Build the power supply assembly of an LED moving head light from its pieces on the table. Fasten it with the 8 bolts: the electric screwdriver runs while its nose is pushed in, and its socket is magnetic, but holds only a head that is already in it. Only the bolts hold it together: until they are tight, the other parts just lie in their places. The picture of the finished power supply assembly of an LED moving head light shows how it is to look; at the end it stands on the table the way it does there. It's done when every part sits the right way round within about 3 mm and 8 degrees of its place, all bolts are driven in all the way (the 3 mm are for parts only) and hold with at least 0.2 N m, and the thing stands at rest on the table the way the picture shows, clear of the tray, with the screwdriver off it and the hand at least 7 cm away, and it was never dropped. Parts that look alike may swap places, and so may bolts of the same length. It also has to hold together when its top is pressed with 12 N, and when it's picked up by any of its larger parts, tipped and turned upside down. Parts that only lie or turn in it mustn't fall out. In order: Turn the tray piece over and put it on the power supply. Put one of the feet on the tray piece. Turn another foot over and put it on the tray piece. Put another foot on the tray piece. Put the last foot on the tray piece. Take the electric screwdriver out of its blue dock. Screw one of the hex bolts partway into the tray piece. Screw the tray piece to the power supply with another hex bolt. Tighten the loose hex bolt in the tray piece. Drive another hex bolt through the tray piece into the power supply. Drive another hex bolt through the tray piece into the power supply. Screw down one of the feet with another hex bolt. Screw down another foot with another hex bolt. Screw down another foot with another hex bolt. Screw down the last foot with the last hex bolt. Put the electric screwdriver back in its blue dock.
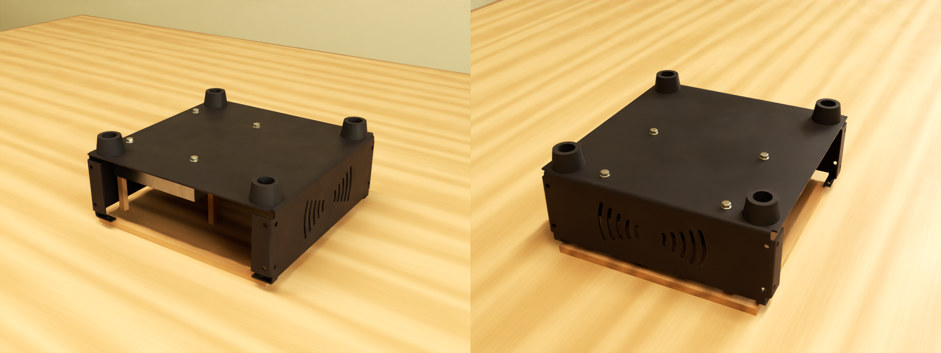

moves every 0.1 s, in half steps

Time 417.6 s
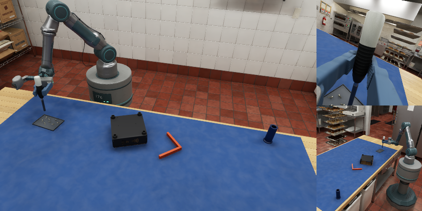C536 R348671498521497402402494479026e361588585

R505516511488440503500
R503518508494440503500
R502520504502442504500
R502520498508444505500
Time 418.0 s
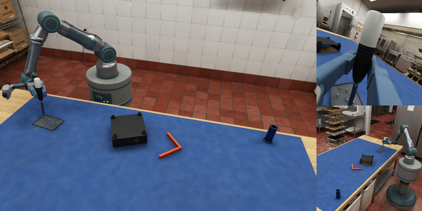C536 R348676500565493424424489436026e348602580

R505520492512444503500
R507520487516448504500
R508518485518456506500
R507512489514468505500
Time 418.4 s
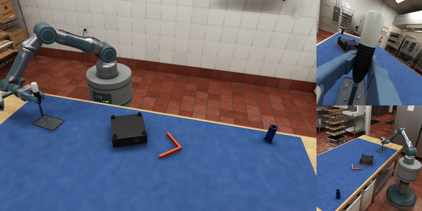C536 R349681498589502455455497411026e345615571

R505506492510480503500
hold
hold
hold
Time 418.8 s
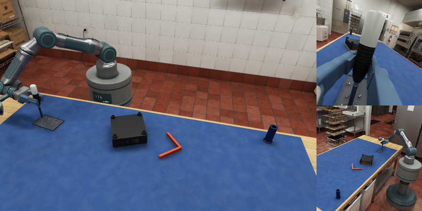C536 R349682496593505463463500407026e344619568

hold
hold
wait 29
R504500498502498500500
R505502494
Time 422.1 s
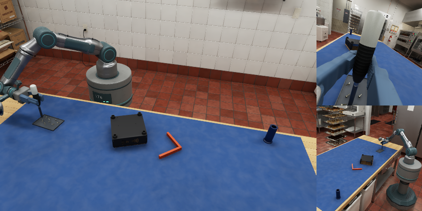C536 R349683496593505463463500407026e344619568

R503504490
R503504488
R505502492
hold
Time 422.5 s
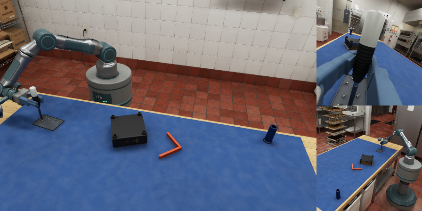C536 R349684494593505464464501407026e344621567

R502496502
hold
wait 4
R502498500
R502500498
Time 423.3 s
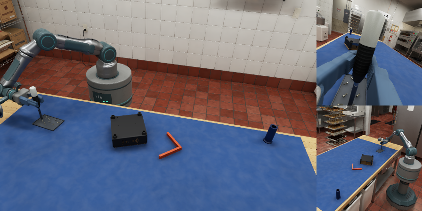C536 R349684494593505464464501407026e344621567

hold
R504500500
R504500500
R504500500
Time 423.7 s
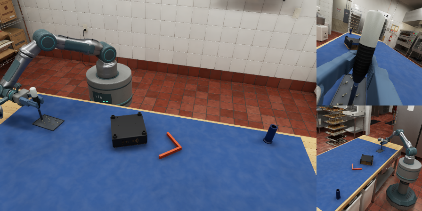C536 R349685493593505464464501407026e344622566

R504500500
hold
R504500500
hold
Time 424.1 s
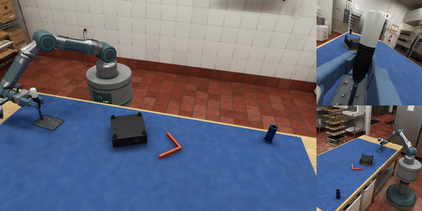C536 R350686493593505464464501407026e344622566

R504500500
hold
R502496502
hold
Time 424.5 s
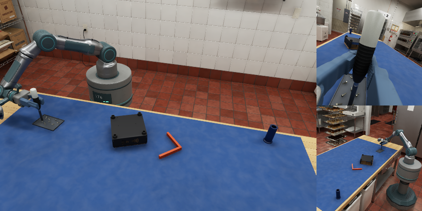C536 R350686493593505464464501407026e344623566

hold
hold
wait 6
R502498500500504500500
R500500496500510500500
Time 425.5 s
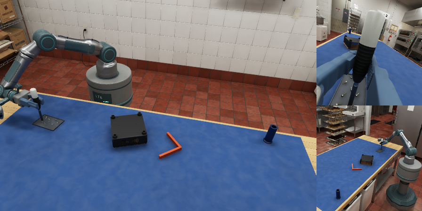C536 R350686493593505463463501407026e344622566

R497500488500520500500
R494500481500530500500
R494498479500536502500
R492498479498538502500
